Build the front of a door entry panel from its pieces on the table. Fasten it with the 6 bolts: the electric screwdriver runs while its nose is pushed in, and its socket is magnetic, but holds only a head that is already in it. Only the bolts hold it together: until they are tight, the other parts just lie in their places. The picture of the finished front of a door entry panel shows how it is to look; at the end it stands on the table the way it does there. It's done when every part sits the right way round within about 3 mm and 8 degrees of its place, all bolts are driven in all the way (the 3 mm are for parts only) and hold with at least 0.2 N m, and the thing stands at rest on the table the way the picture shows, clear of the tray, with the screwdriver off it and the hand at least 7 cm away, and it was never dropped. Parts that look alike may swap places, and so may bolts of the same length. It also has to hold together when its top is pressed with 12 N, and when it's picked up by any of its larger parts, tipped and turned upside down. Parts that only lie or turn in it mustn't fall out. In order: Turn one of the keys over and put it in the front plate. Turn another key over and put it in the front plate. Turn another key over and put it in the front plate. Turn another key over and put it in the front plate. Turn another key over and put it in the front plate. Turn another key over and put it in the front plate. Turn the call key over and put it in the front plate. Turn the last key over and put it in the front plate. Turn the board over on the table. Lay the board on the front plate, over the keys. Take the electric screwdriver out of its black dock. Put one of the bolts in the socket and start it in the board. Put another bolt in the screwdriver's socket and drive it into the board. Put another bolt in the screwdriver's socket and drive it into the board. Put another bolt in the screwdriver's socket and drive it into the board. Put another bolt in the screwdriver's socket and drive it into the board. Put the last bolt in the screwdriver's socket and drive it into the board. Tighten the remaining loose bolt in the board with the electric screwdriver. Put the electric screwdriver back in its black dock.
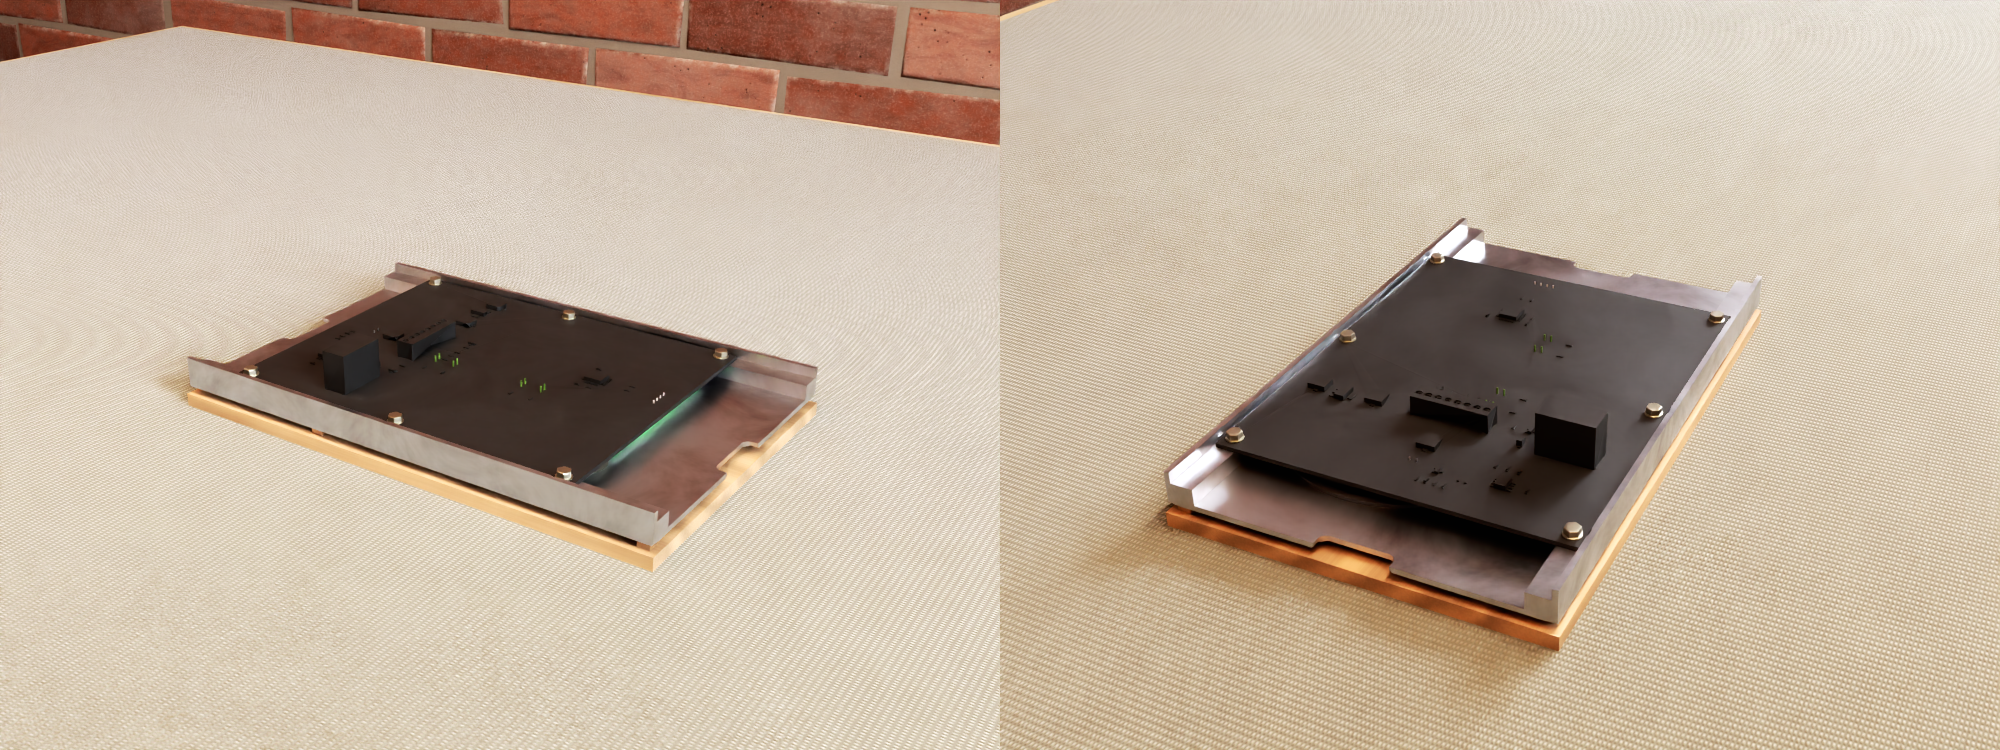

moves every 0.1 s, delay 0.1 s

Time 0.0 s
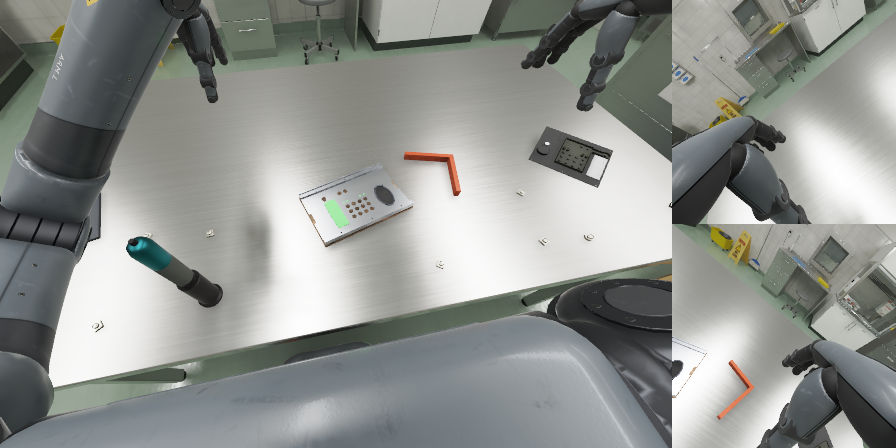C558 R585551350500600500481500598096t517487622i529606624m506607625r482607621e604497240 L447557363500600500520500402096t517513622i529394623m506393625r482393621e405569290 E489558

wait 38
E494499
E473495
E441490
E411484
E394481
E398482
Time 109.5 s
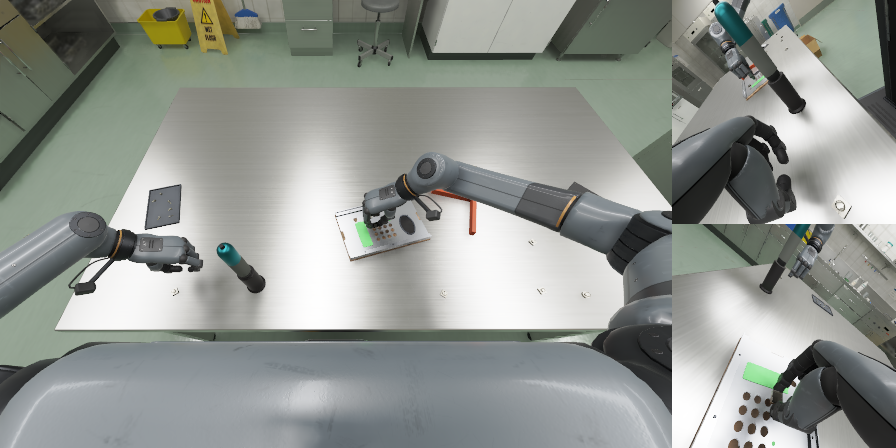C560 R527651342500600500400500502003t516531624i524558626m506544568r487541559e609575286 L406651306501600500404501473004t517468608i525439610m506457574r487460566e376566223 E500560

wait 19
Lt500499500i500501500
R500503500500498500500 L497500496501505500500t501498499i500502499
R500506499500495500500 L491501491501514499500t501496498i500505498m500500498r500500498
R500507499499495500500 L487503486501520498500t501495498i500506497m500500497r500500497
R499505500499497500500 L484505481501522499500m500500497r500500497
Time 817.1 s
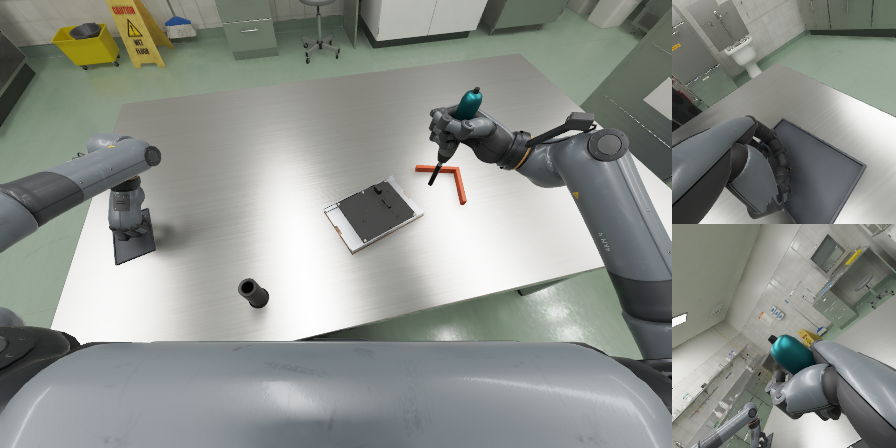C560 R539573341403499477477500597000t538559605i524538569m506537569r487533563e613593242 L366649334482598507491492599000t517458607i524447609m506455565r487458558e383565276 E500560

R486497497498498500500i500509488m502508490r501509492 L509485509503504500500
R484497497499498500500i500509488m502507490r501509492 L512487511505508501500
R481498497499498500500i500509487m502507490r501509492 L514489511507512501500
R479498497499498500500i500509487m502508490r501509492 L517491510509514500500
R478498497499498500500i500509487m502508490r501509492 L517492509511514500500
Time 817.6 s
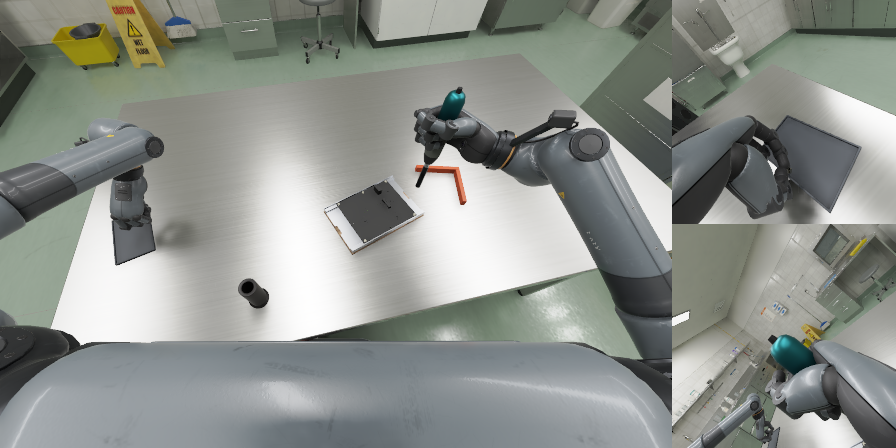C560 R530572339404497473473502596000t538559605i524538569m506537569r487533563e614593246 L372641340483597518505483598000t517458607i524447609m506455565r487458558e380560273 E500560

R477498497500497500500i500509487m502508490r501509492e501497511 L518492509511514500500
R477499497500497500500i500509487m502507490r501509492 L519493507511514500500
R477498497500498499500i500509487m502507490r501509492 L520494506511513499500
R476498496500498499500i500509488m502508490r501509492 L518494504511513499500
R475498496500498500500i500509488m502508490r501509492 L517494503512512499500
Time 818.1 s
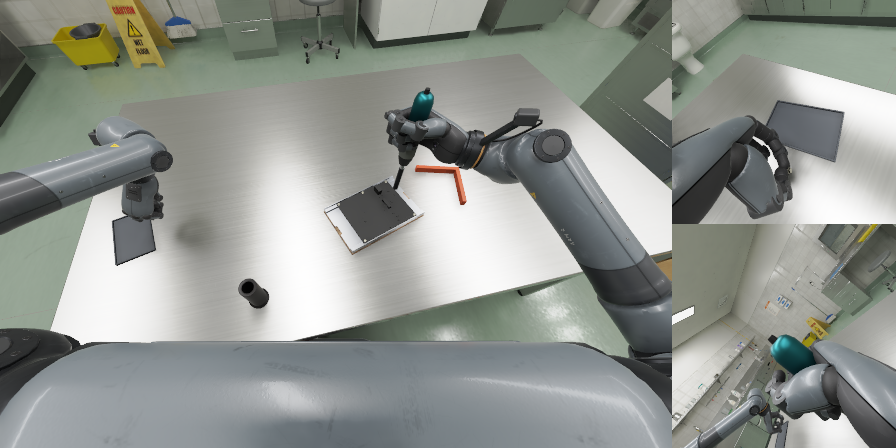C560 R516571337405496468468503595000t538559605i524538569m506537569r487533563e613592252 L384637345492590543532461587000t517458607i524447609m506455565r487458558e377555266 E500560

R475498496499498500500i500509487m502507490r501509492 L518495502512512499500
R476498496500498499500i500509487m502507490r501509492 L519495502511512499500
R477499496500498499500i500509487m502508490r501509492 L518495501511511499500
R477499496500498500500i500509487m502508490r501509492e499497515 L518495501512511499500
R476499495500498500500i500509488m502507490r501509492 L517495500512510499500
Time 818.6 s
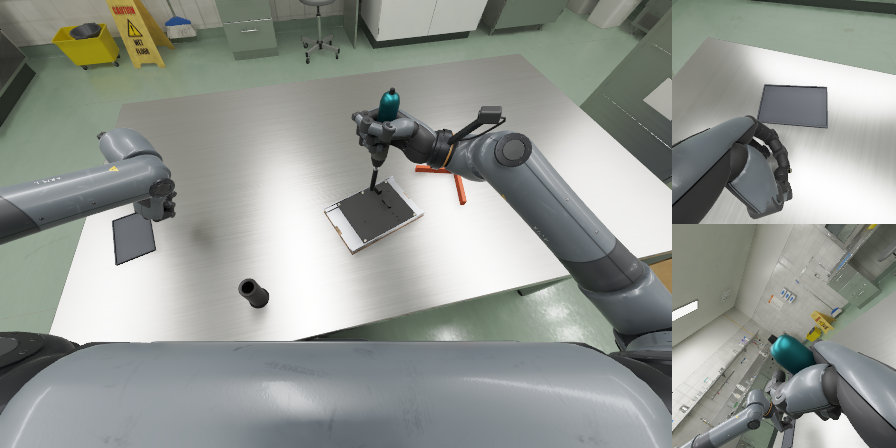C560 R503571335407495464463503593000t538559605i524538569m506537569r487533563e611592260 L394634347504578562548444567000t517458607i524447609m506455565r487458558e374549258 E500560

R476498495500498499500i500509488m502507490r501509492 L517496499512510498500
R476498496500498499500i500509487m502508490r501509492 L518497499512510498500
R476499497501498499500i500509487m502508490r501509492 L519497498512510499500
R476500498501497499500i500509487m502507490r501509492 L518496498512510499500
R476500497500497500500i500509488m502507490r501509492 L517496497512510499500
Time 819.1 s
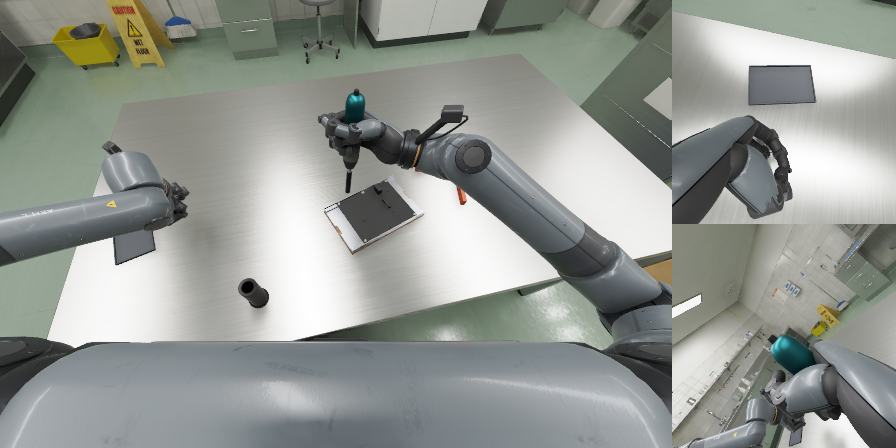C560 R490570333409495459459503591000t538559605i524538569m506537569r487533563e608591270 L405631347518562576557430543000t517458607i524447609m506455565r487458558e373545252 E500560

R476500496500498500500i500509488m502508490r501509492e492497518 L517496497512509499500
R476500496501498499500i500509487m502508490r501509492 L517497497512508499500
R477500497501498499500i500509487m502507490r501509492 L515497497511508499500
R476499498500497499500i500509487m502507490r501509492 L515497497511508499500
R476500497500497499500i500509488m502508490r501509492e488498518 L514497497511507499500
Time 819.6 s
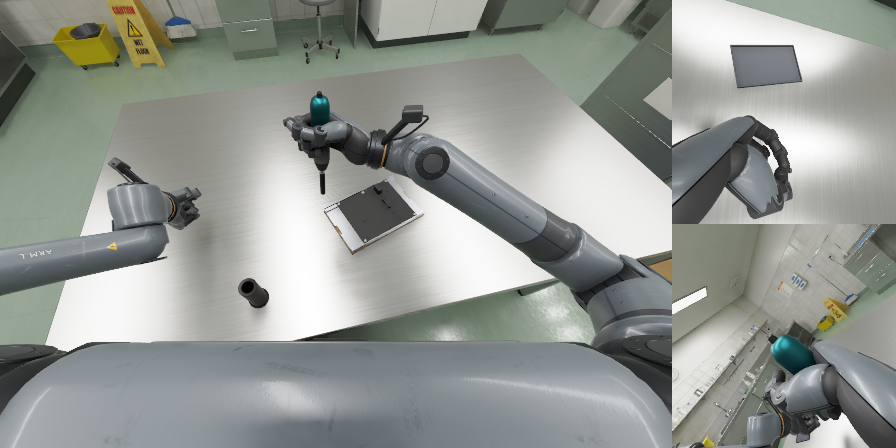C560 R478570331411494455454503589000t538559605i524538569m506537569r487533563e602591279 L413629346530547583561424521000t517458607i524447608m506455565r487458558e373544248 E500560

R476500496501498499500i500509488m502508490r501509492 L513498496510507499500
R477501496501498499500i500509487m502507490r501509492 L513498496510507500500
R477500496501497500500i500509487m502507490r501509492 L513497497510507500500
R477500497501497500500i500509487m502508490r501509492 L513497497510507500500
R477499497501497499500i500509488m502508491r501509492e484499515 L512498496510506499500
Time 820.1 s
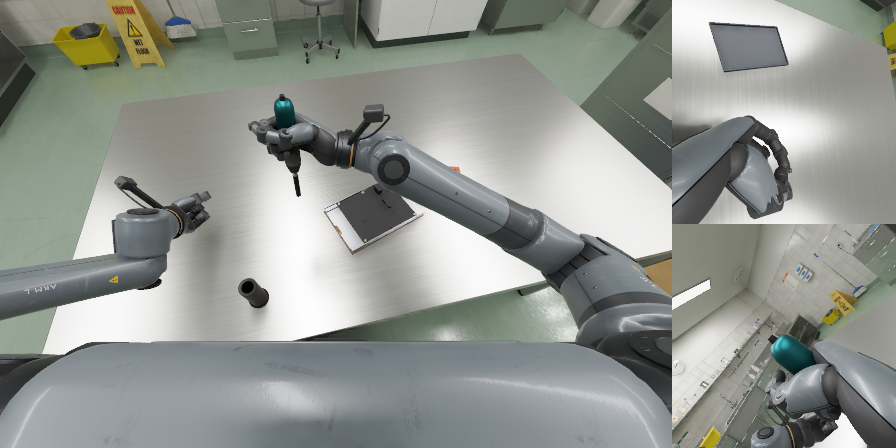C560 R465571329414494449449502586000t538559605i524538569m506537569r487533563e593592287 L421627345541531586562422498000t517458607i524447608m506455565r487458558e372547245 E500560

R476500497501497499500i500509488m502508491r501509492 L512498496511506499500
R475500496501497499500i500509488m502507490r501509492 L513497496511507500500
R476500496501497499500i500509487m502507490r501509492 L513498496510507500500e500511496
R477500496501497499500i500509487m502507490r501509492e481499512 L513497496511506500500
R478501497501497499500i500509487m502507490r501509492 L513497496511506500500
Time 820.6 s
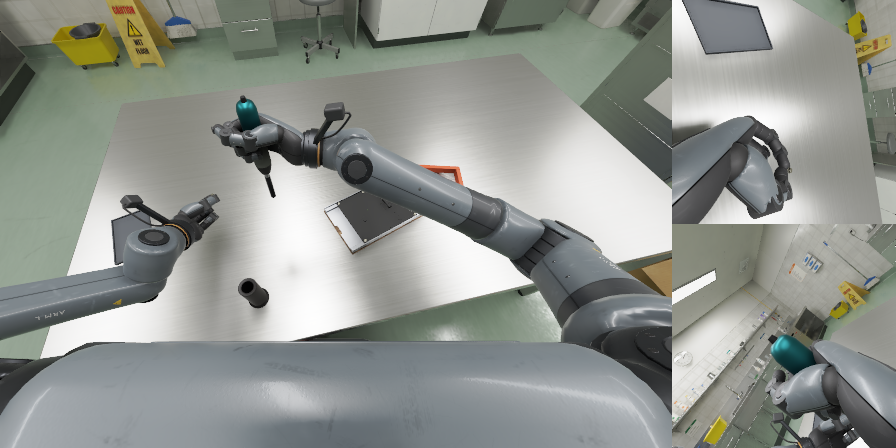C560 R450570326418496443443501582000t538559605i524538569m506537569r487533563e583592295 L429624343552512584560425474000t517458607i524447608m506455565r487458558e373552241 E500560

R480499496501497500500i500509488m502507490r501509492 L512497496511506500500
R482502496501497499500i500509488m502507490r501509492 L512499494511506500500
R484500498501497499500i500509488m502507490r501509492 L513497495511507501500
R486500499501497499500i500509487m502507490r501509492 L513497495511507501500
R487500498501498499500i500509487m502507490r501509492 L513497495512507501500
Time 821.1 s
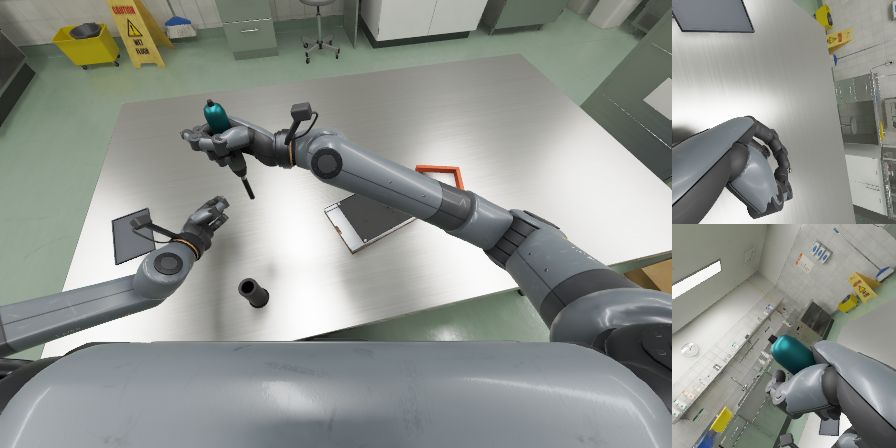C560 R440571325421496438438500579000t538559605i524538569m506537569r487533563e574592298 L436623340562496579557433452000t517458607i524447608m506455565r487458558e374561238 E500560

R488499497502498499500i500509487m502507490r501509492 L512497495513506501500
R489499497501498499500i500509488m502507491r501509492 L512496495512506501500
R491499499501498500500i500509488m502508491r501509492 L511496494511506501500
R492500500501498500500i500509488m502507491r501509492 L509496495510506501500
R493500500501498499500i500509487m502507490r501509492 L507497496508505501500
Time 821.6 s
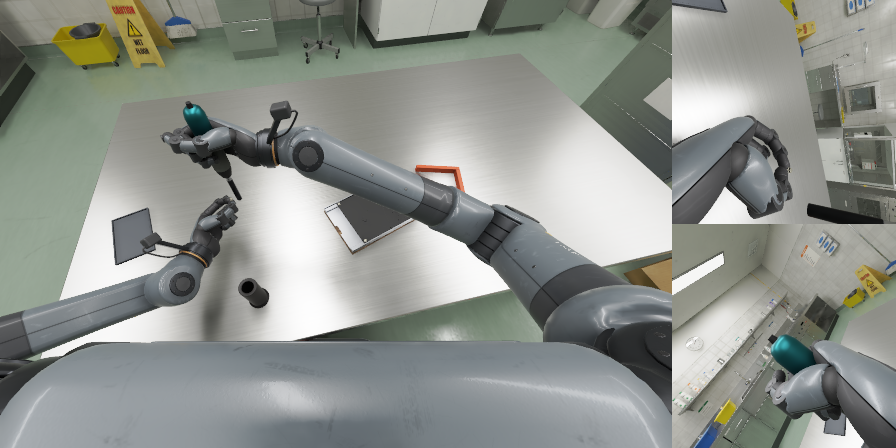C560 R435571324424497435435499576000t538559605i524538569m506537569r487533563e567592300 L442621337569482570552445434000t517458607i524447608m506455565r487458558e375567238 E500560

R493500499502498499500i500509487m502507490r501509492 L505497497507504501500
R494500499502497499500i500509487m502507490r501509492 L504497497
R496500500501497499500i500509488m502507490r501509492 L504496498502501500500
Ri500509488m502507490r501509492
Ri500509488m502507490r501509492
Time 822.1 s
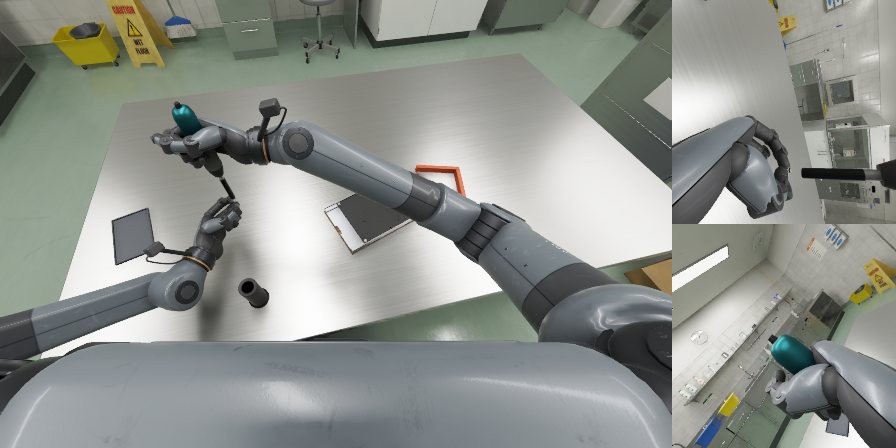C560 R432572323427499432432499573000t538559605i524538569m506537569r487533563e564592300 L444619336573477565549452427000t517458607i524447608m506455565r487458558e375568238 E500560

Ri500509487m502507490r501509492
Ri500509487m502507491r501509492
Ri500509488m502508491r501509492
Ri500509488m502507491r501509492
Ri500509487m502507490r501509492
Ri500508487m502507490r501509492
Ri500509487m502507490r501509492
Ri500509488m502507490r501509492
Ri500509488m502507490r501509492
Ri500509488m502507491r501509492
Ri500509488m502507491r501509492
Ri500509488m502507491r501509492
Ri500509488m502507490r501509492 L500497499501501499500
Ri500509488m502507490r501509492 L499494498501502497500
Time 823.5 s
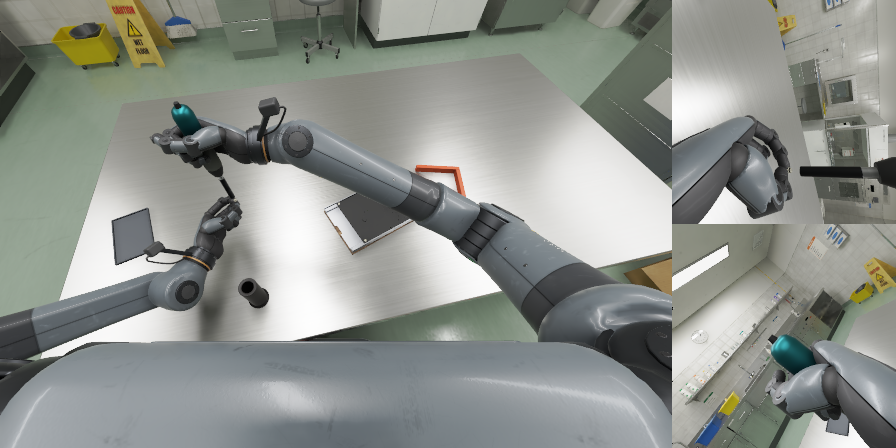C560 R432572323427499432432499573000t538559605i524538569m506537569r487533563e564592301 L444619336573477564549452427000t517458607i524447608m506455565r487458558e375568238 E500560

Ri500509487m502507490r501509492 L499493498501502497500
Ri500509487m502507491r501509492 L500493499
Ri500509488m502508491r501509492 L500495499
Ri500509488m502507491r501509492 L500497499
Ri500509488m502507490r501509492
